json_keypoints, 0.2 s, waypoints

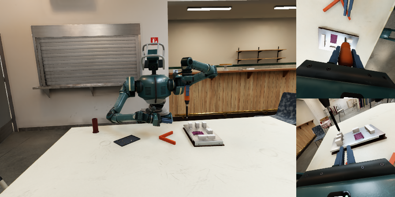R 453 60 101, 0 98 -20, 99 -3 -14, 9. L 441 177 285, 0 0 -100, -100 6 0, 34. Base. Camera 1564 -148 467, -98 6 -18, 6 100 -4
{"right": {"points": [452.8, -57.1, 124.9, 438.8, 60.9, 102.7, 467.6, 60.0, 98.5]}, "left": {"points": [440.9, 177.2, 404.9, 413.6, 178.8, 285.0, 467.8, 175.6, 284.9]}, "base": [0.0, 0.0, 0.000]}

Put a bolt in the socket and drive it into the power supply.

{"right": {"points": [459.5, -95.9, 127.9, 448.5, 21.5, 101.2, 474.4, 17.2, 87.8]}, "left": {"points": [436.4, 205.9, 391.9, 425.7, 206.9, 272.0, 446.1, 205.8, 271.9]}, "base": [0.0, -0.2, 0.000]}
